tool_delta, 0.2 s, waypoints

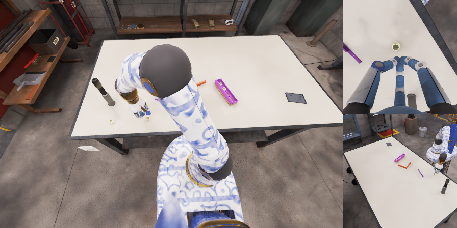R -170 639 352, 8 100 3, -93 8 -35, 0, tips 0 -6 147, 6 4 147, -6 4 147. Base. Camera 701, 0 88 48, 100 0 0

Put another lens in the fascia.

R505497513t500501498i498499498m502499498
